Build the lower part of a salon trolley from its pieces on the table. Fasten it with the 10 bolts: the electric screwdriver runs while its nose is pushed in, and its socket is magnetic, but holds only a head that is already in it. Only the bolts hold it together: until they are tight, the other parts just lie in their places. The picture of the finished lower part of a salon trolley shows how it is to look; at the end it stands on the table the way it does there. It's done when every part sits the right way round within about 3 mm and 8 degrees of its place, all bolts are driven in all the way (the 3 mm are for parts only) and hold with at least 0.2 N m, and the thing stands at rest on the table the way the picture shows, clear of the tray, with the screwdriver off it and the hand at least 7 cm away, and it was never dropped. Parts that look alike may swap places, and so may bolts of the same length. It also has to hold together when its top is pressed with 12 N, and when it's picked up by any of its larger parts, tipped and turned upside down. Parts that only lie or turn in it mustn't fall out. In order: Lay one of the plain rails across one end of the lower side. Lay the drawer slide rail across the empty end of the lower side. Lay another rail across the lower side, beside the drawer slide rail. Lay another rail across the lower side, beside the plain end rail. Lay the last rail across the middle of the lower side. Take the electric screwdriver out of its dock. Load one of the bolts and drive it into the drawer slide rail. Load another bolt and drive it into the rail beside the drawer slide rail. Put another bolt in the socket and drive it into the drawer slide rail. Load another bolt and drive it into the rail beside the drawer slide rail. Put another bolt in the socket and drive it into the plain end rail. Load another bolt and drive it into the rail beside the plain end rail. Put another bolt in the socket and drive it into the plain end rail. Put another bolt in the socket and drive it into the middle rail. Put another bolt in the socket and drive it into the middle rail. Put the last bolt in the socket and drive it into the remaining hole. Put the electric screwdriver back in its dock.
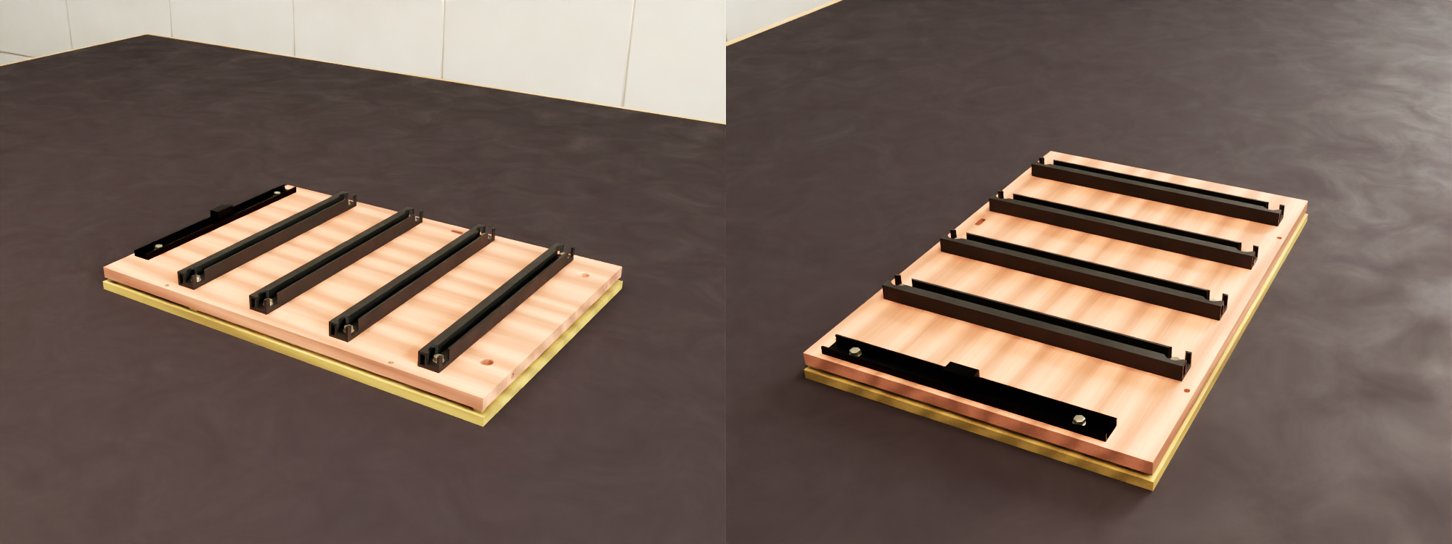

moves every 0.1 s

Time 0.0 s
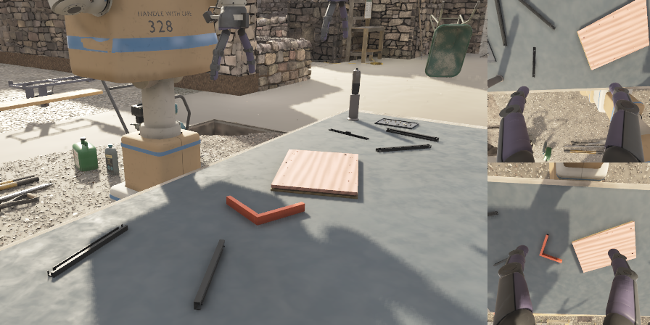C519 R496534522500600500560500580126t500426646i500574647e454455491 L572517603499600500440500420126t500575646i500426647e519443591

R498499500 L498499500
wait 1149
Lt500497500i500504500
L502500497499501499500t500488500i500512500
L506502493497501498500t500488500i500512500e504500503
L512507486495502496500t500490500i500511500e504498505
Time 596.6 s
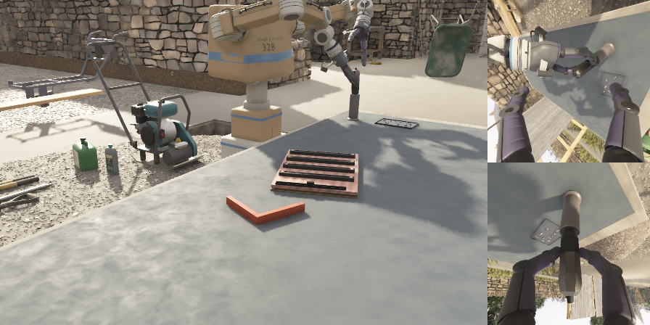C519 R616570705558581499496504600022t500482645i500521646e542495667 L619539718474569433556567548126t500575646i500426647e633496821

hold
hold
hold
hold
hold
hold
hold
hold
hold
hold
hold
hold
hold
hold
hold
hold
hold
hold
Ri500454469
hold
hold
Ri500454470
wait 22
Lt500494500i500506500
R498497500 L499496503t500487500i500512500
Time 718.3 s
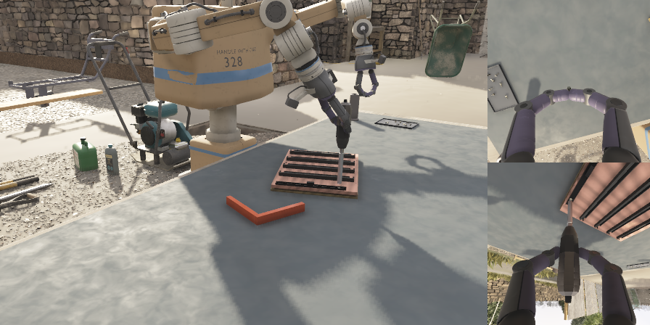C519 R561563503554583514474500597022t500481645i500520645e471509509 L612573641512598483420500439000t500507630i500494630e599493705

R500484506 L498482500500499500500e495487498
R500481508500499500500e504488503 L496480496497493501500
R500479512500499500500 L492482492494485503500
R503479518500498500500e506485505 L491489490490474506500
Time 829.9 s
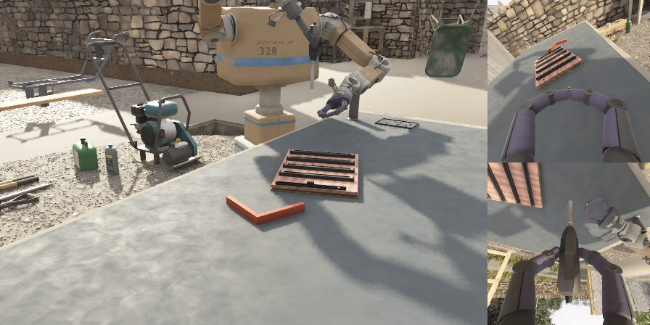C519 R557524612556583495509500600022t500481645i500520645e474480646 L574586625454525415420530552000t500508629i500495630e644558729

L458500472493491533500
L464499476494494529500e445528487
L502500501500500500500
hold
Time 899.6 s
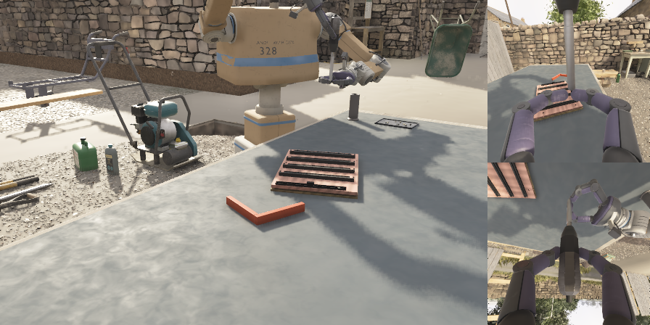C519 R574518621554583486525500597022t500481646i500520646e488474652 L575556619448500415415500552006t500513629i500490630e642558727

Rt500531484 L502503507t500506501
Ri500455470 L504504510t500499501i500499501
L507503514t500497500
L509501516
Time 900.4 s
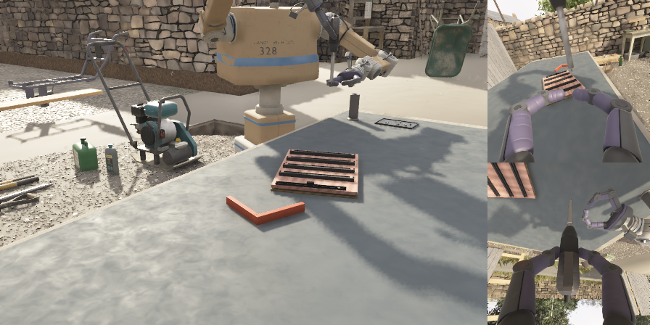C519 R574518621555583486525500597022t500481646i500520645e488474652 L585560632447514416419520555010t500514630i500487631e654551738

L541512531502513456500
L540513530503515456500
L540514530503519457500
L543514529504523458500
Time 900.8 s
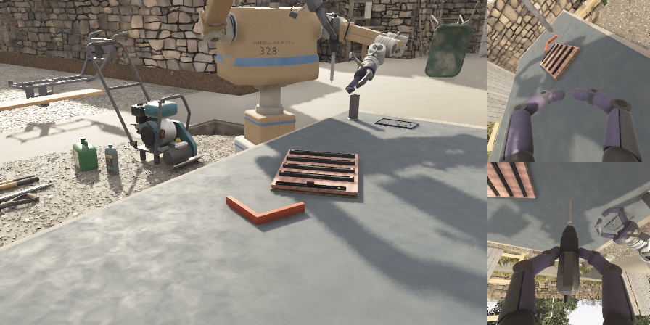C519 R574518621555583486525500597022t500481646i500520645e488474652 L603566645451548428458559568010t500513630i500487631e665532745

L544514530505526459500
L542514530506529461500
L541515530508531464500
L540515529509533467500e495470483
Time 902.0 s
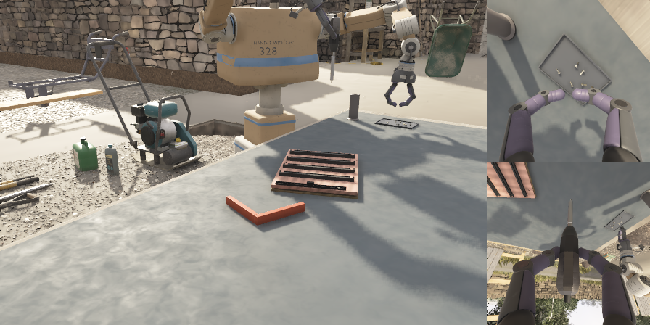C519 R574518621555583486525500597022t500481646i500520645e488475652 L655591682495599511600504507010t500513630i500487631e655502725

L516522512510519495500
L508520507505508497500e489511485
Re501500500 L503513503
hold
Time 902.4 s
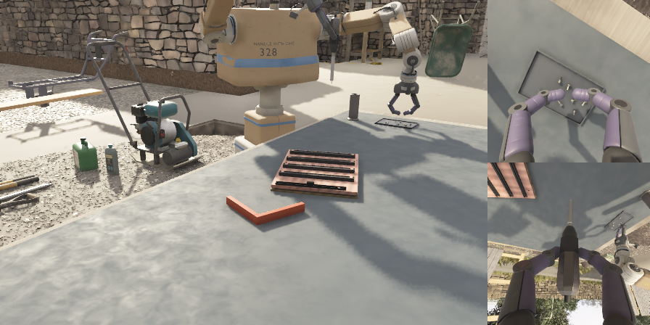C519 R574518621554583486525500597022t500481646i500520645e488475652 L660600686502598521600500490010t500513630i500487631e651505719

L499499501
hold
hold
hold
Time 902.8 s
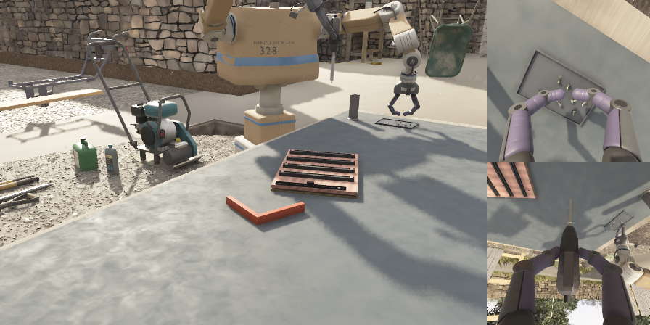C519 R574518621555583486525500597022t500481646i500520645e488474652 L660600686502598521600500491010t500513630i500487631e651505719

hold
L499498501
hold
hold
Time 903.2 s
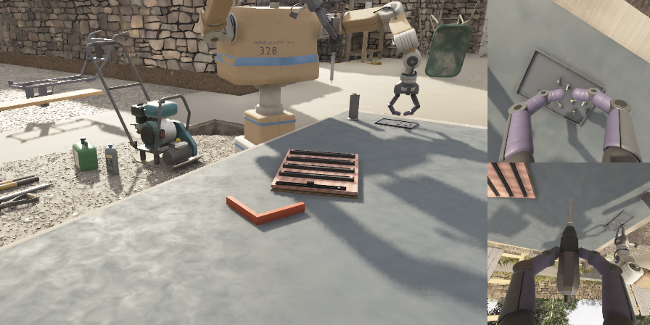C519 R574518621555583486525500597022t500481646i500520645e488474652 L660600686502598520600500491010t500513630i500487631e651505719

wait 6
Rt500532483
hold
hold
hold
hold
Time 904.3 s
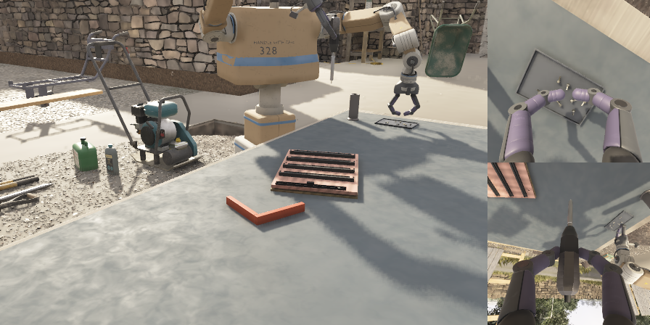C519 R574518621555583486525500597022t500481646i500520645e488474652 L660600686502598520600500491010t500513630i500487631e651505719

hold
hold
hold
hold
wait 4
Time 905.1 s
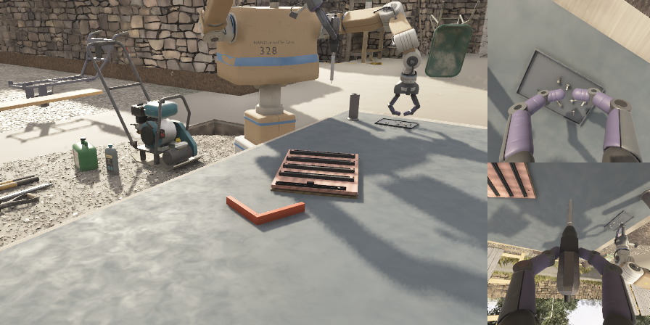C519 R574518621555583486525500597022t500481646i500520645e488474652 L660600686502598520600500491010t500513630i500487631e651505719

hold
hold
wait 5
L498502501
L497506500
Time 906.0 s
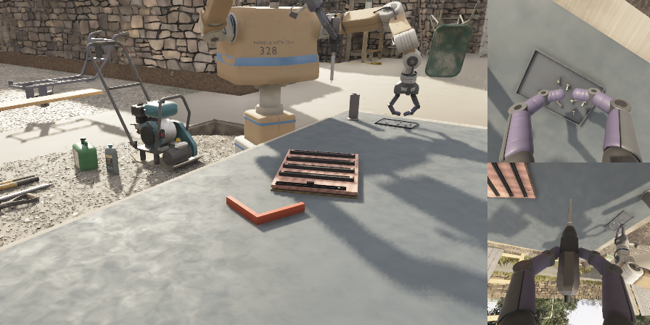C519 R574518621555583486525500597022t500481646i500520645e488474652 L660600686502598521600500491010t500513630i500487631e651505719

L497510500
L497513500
L498512501
L499509502
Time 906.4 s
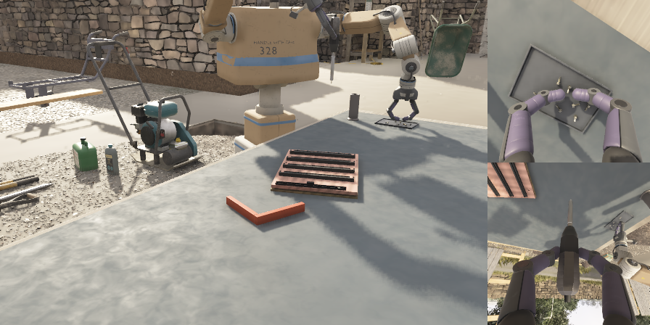C519 R574518621555583486525500597022t500481646i500520645e488474652 L659606685502598521600500491010t500513630i500487631e650509717

L499506501
L498503500
hold
L498500501500501500500
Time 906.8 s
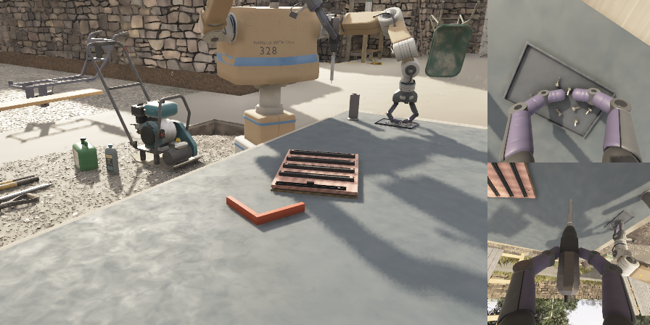C519 R574518621555583486525500597022t500481646i500520645e488474652 L659608685502598521600500491009t500513630i500487631e650510717

hold
Li500499500
hold
hold
Lt500501501
Li500499501
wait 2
Lt500502501
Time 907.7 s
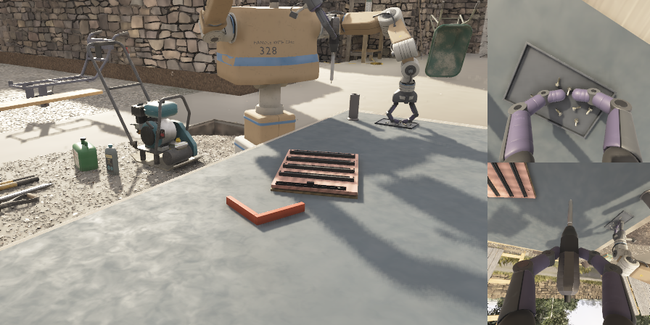C519 R574518621555583486525500597022t500481646i500520645e488474652 L659608685502598521599500490009t500513629i500487630e650510717

Ri500455472 Lt500496501i500504501
hold
L499499502i500505500
Lt500497500i500505500
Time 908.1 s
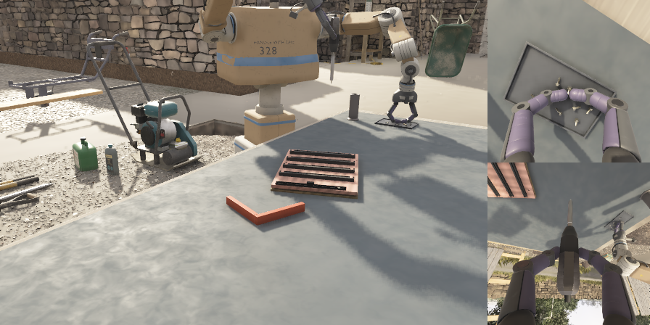C519 R574518621555583486525500597022t500481646i500520645e488474652 L659608685502598520599500490000t500509630i500492630e650510717

L499499502t500497500i500505500
Lt500497500
Lt500501500i500501500
Lt500499498i500504497e500508499
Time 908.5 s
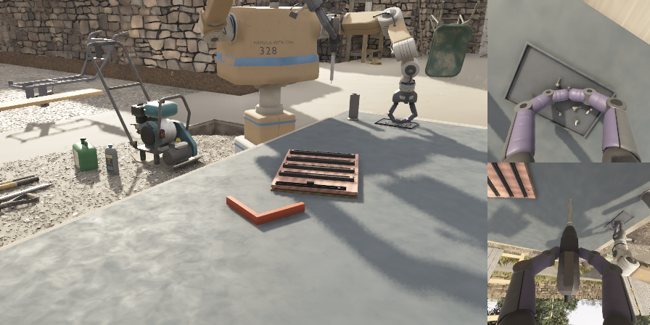C519 R574518621555583486525500597022t500481646i500520645e488474652 L659608685502598521599500490000t500508630i500494631e650510717

Re502501501 Lt500497497i500507495
Li500506496
hold
hold
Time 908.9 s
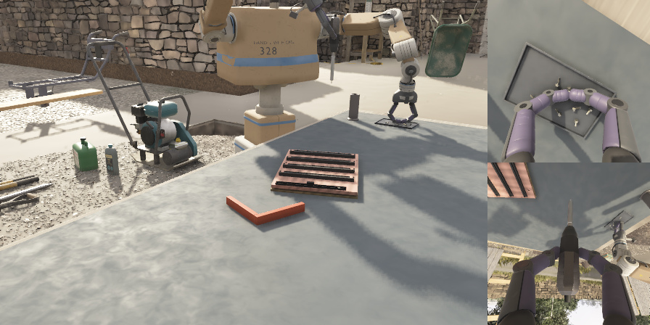C519 R574518621555583486525500597022t500481646i500520645e487474652 L659608685502598521599500490000t500508629i500494630e650511717

hold
hold
hold
hold
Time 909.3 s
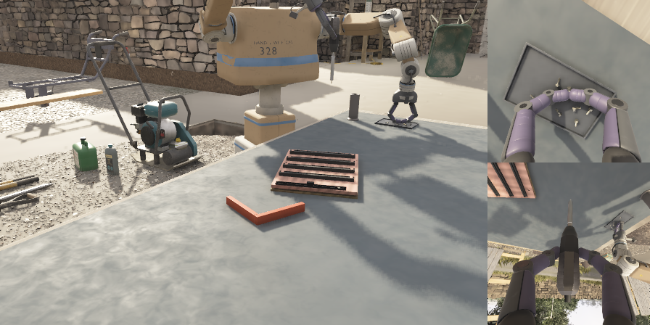C519 R574518621555583486525500597022t500481646i500520645e487474652 L659608685502598521599500490000t500508629i500494630e650511717

hold
hold
hold
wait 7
L498496501
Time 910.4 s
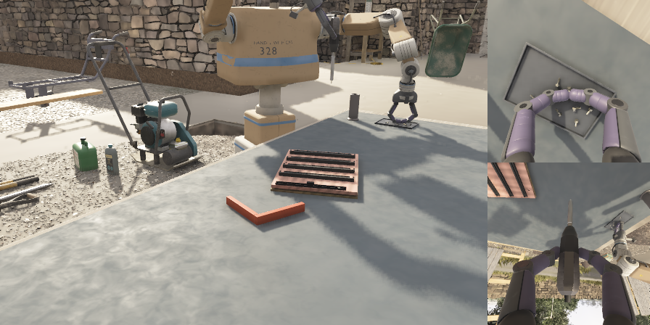C519 R574518621555583486525500597022t500481646i500520645e487474652 L659608685502598521599500490000t500508629i500494630e650511717

L499491501
L499483501
L496473502
L493462502
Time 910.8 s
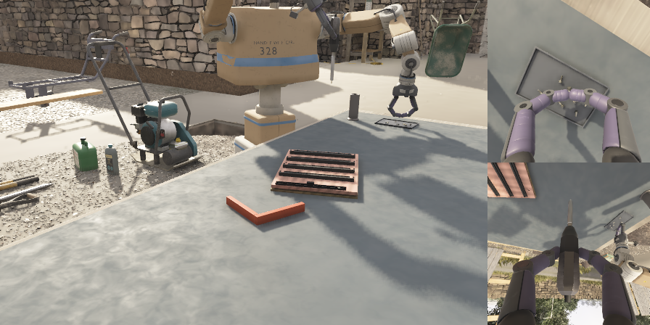C519 R574518621555583486525500597022t500481646i500520645e488474652 L659600685502598520599500490000t500508629i500494630e651507719

L486456503e497470504
L478452504e492462504
L474455505e489463504
L476460505e488469503
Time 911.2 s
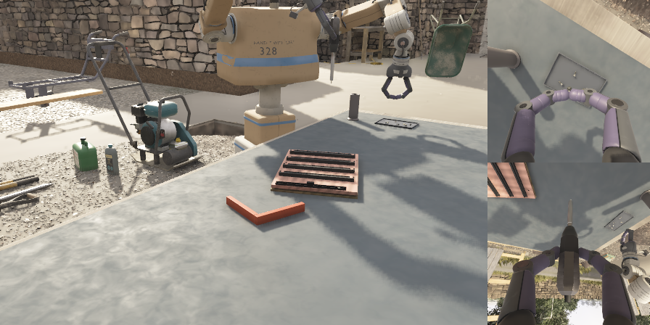C519 R574518621555583486525500597022t500481646i500520645e488474652 L650581687503598520599499490000t500508629i500494630e650493722

Ri500456472 L481467504
L487479503e492485500
L493488502
hold
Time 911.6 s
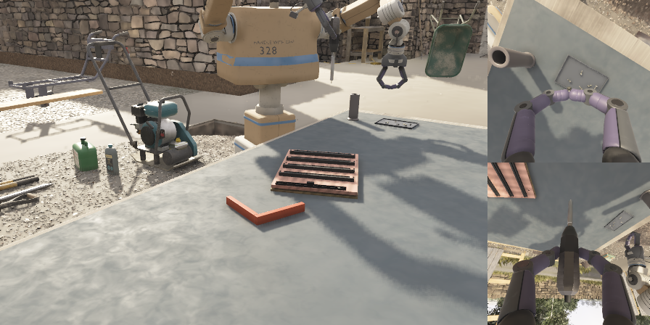C519 R574518621555583486525500597022t500481646i500520645e488474652 L646574687502598520599500490000t500508629i500494630e647484724

hold
hold
hold
L498498501
hold
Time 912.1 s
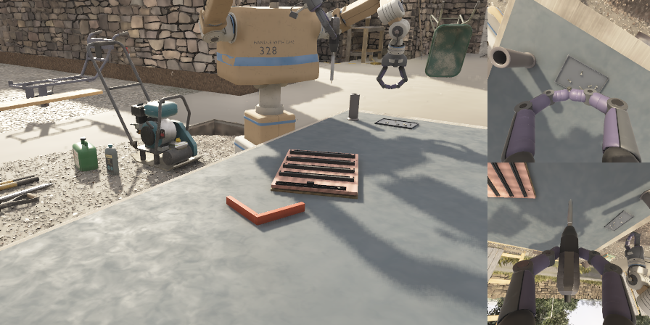C519 R574518621555583486525500597022t500481646i500520645e487474652 L646573687502598521599500490000t500508629i500494630e647484724

hold
hold
Rt500532482
hold
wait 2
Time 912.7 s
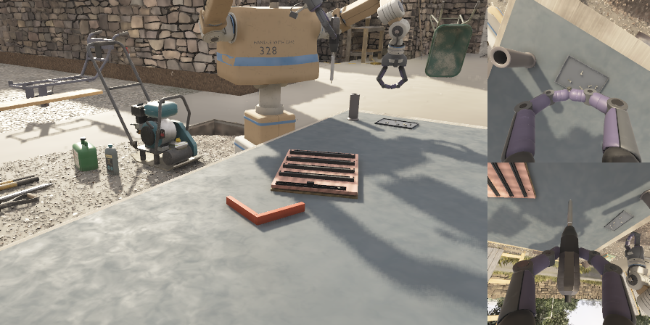C519 R574518621555583486525500597022t500481645i500520645e487474652 L646573687502598521599500490000t500508629i500494630e647484724

hold
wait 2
B502497501
B505489505
B509479509
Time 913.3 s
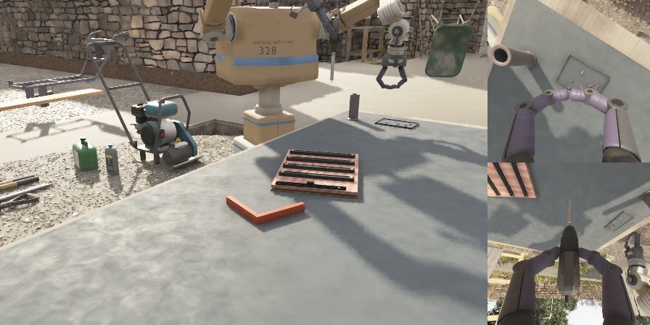C519 R574518620554583486524500597022t500481645i500520645e487474650 L645574687502598520600500490000t500508629i500494630e646484723

B514470512
B518461516
B521454519
B525447522
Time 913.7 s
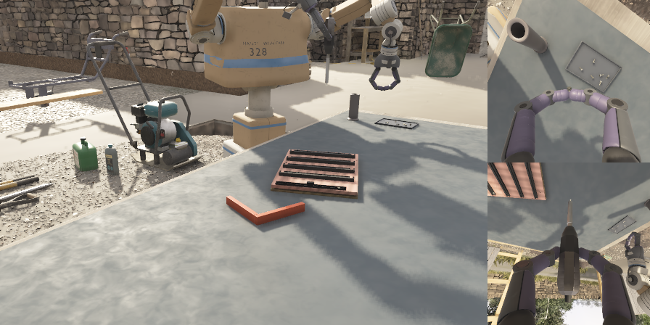C519 R567518606555583489519500598022t500481645i500520645e480474635 L634574677501598521600500496000t500508629i500494630e635484715

B528442524
B528440525
B529438525
B530436526
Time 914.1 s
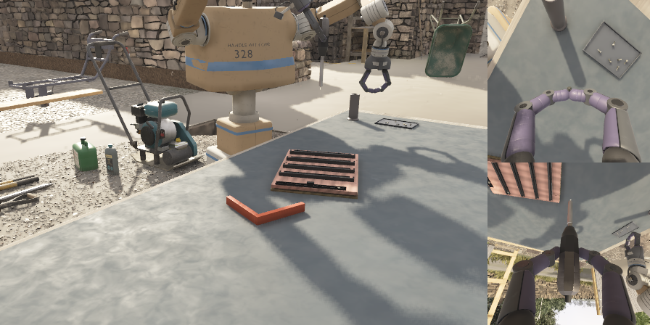C519 R559518588556583493512500599022t500481645i500520645e470474611 L621573663499598521600500503000t500508629i500494630e620484701

B529438525
B527442524
B525448521
B521456518
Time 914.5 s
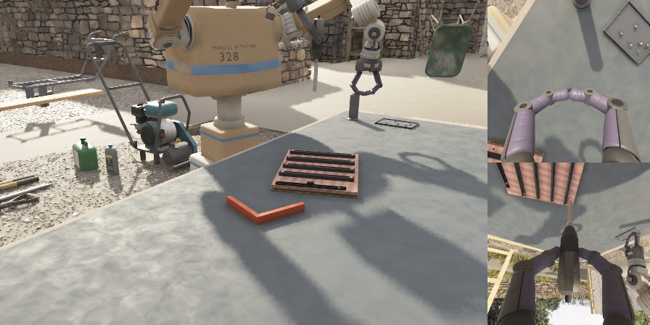C519 R553518571556583497506499600022t500481645i500520645e462474586 L611573650498598521600500509000t500508629i500494630e605484687

B517463515
B513471512
B509481508
B504491504
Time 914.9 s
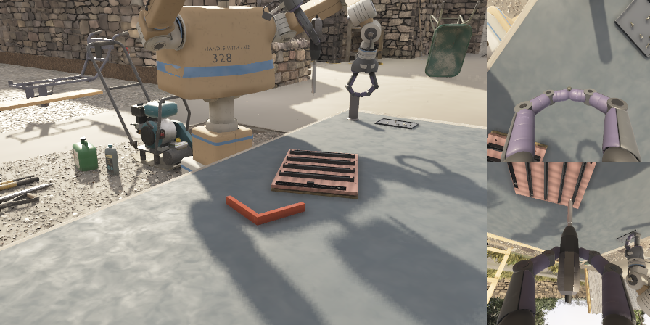C519 R550518561556583499502499600022t500481645i500520645e459474573 L605573643498598521599500513000t500508629i500494630e598484679

hold
hold
hold
hold
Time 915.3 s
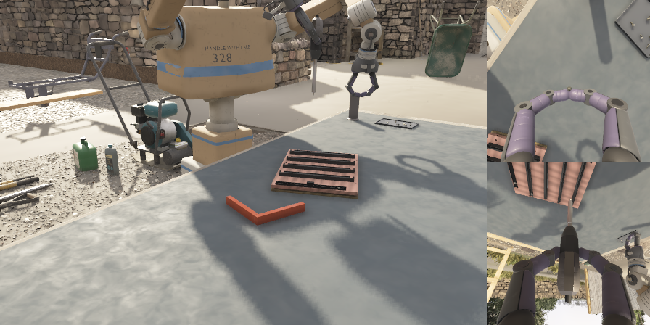C519 R551518562556583499502500600022t500481645i500520645e459474573 L605573643497598520599500513000t500508629i500494630e598484679

hold
hold
hold
hold
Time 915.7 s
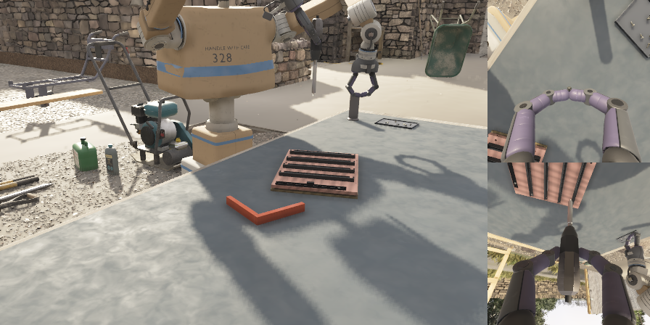C519 R551518562556583499502500600022t500481645i500520645e459474573 L605573643497598521599500513000t500508629i500494630e598484679

hold
hold
hold
hold
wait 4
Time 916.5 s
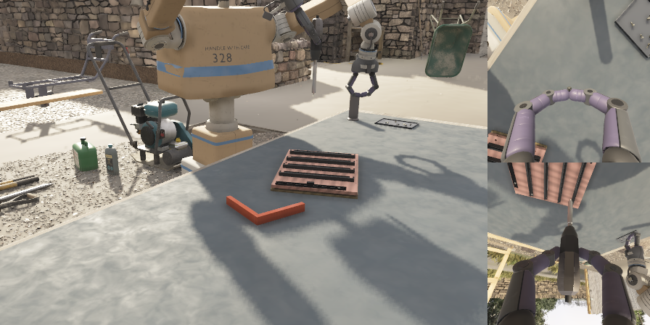C519 R551518562556583499502500600022t500481645i500520645e459474573 L605573643497598521599500513000t500508629i500494630e598484679

hold
Ri500456473
R497498500
R496497497
R493498492500502500500
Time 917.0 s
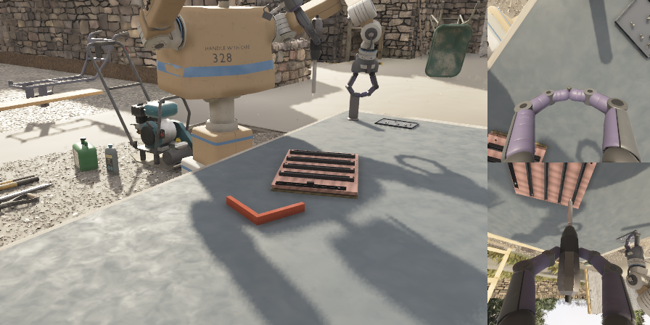C519 R551518562556583499502500600022t500481645i500520645e459474573 L605573643497598521599500513000t500508629i500494630e598484679

R489505482500504500500
R484513474500506500500
R481521468500508500500
R479525465500510499500
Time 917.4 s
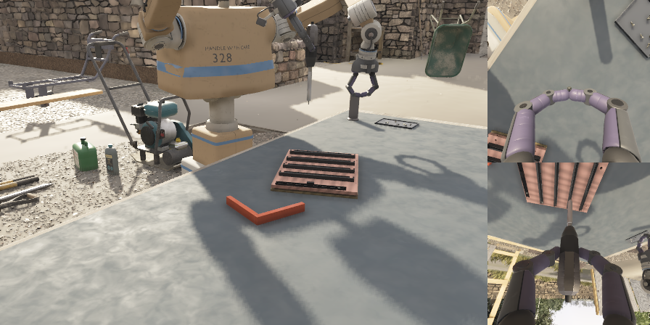C519 R545523551556583494511500599022t500482645i500520645e454478568 L605573643497598520599500513000t500508629i500494630e598484679

R479526464501510499500
R479525464501510500500
R478525464500510500500
R478526462500510500500
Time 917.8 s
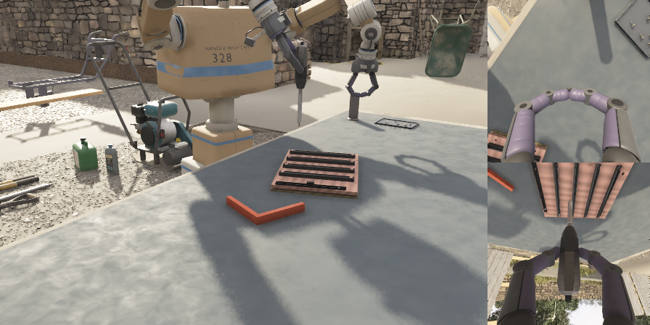C519 R538533537555583488523498597022t500481645i500520645e447486561 L605573643497598521599500513000t500508629i500494630e598484679

R480527462500510500500
R483528463500510500500
R484529467500510500500
R486529472500509500500
